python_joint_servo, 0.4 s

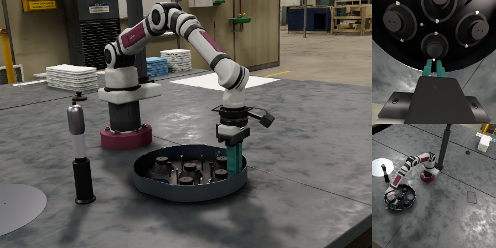R joints 5 62 63 -18 66 146, 525 -42 31, 0 0 -100, -21 98 0, 12. Camera 1169 -741 435, -73 63 -27, 66 75 -5
arm.servo_j([0.079, 1.073, 1.093, -0.311, 1.144, 2.547])
arm.gripper.move(0.012)

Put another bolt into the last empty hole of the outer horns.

arm.servo_j([0.081, 1.090, 1.086, -0.308, 1.133, 2.550])
